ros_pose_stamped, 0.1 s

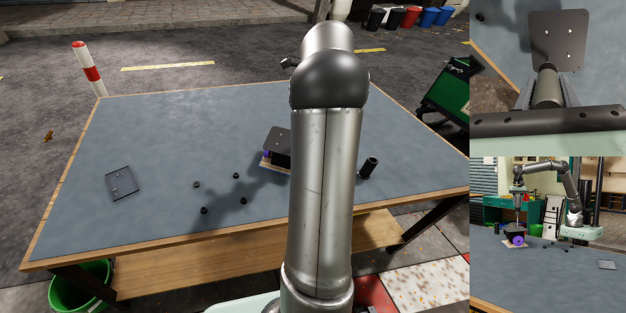R 575 -201 277, 0 0 -100, 87 -50 0, 36. Base. Camera 12 135 694, 69 -13 -71, -18 -98 0
pose: {position: {x: 0.5746, y: -0.2008, z: 0.2773}, orientation: {x: -0.865, y: -0.501, z: -0.001, w: 0.001}}
gripper: {position: 0.0358}
base: {forward: 0.0000, left: 0.0000, turn_left: 0.000}

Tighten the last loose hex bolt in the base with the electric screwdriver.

gripper: {position: 0.0004}
